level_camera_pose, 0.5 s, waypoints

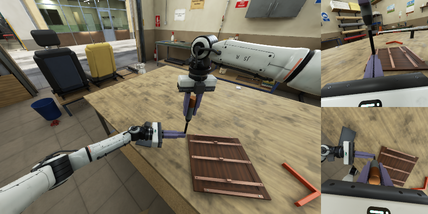R 130 318 361, 0 100 0, 100 0 5, 30. L 121 479 359, 99 11 5, 5 0 -100, 2. Base. Camera 1336, 0 62 78, 100 0 0
R533580340500600500600500505030 L530620340599511505505500400002 B500500500

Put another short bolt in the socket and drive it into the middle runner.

R533579340500600500600500505000 L530618340599511505505500400000
